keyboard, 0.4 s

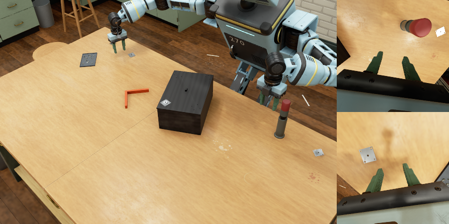R -378 1166 1913, 0 100 0, -86 0 -51, 50. L 367 992 1126, 0 100 0, 71 0 -70, 50. Base. Camera 1210, -4 67 74, 100 6 0

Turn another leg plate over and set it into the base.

B -24 -65 0.0
